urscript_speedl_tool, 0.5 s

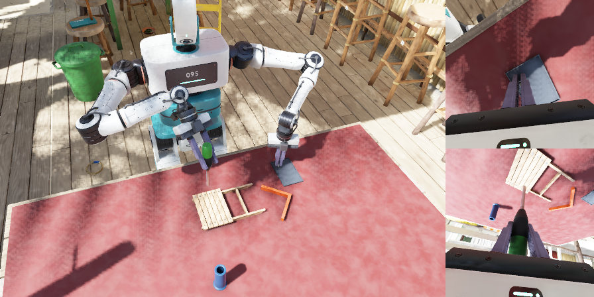R -34 896 795, 40 76 -50, 78 0 62, 35. L 274 1161 1036, 0 100 0, 100 0 -4, 6. Base. Camera 1186, 1 72 69, 100 -1 0

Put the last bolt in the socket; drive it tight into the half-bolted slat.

speedl(in_tool([0.000, 0.000, 0.000, 0.00, 0.00, 0.00]), a=5) # right
rq_move(255) # right
speedl(in_tool([0.002, 0.001, 0.006, 0.00, 0.00, -1.20]), a=5) # left
rq_move(244) # left
set_base([0.000, 0.000, 0.000])
